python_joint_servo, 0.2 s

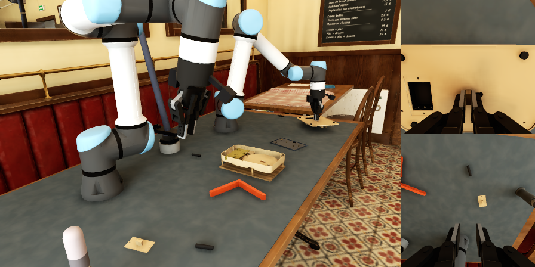R joints -18 2 89 79 95 -22, 524 -449 1083, -25 -2 -97, 9 -100 0, 24. L joints -46 14 119 133 86 -6, 506 662 830, 4 -4 -100, 63 -77 6, 7. Camera 913 -887 1257, -59 74 -32, 79 61 -6
right.servo_j([-0.308, 0.040, 1.557, 1.373, 1.663, -0.386])
right.gripper.move(0.024)
left.servo_j([-0.795, 0.236, 2.083, 2.316, 1.507, -0.109])
left.gripper.move(0.007)

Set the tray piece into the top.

left.servo_j([-0.758, 0.173, 2.106, 2.275, 1.512, -0.028])
left.gripper.move(0.000)
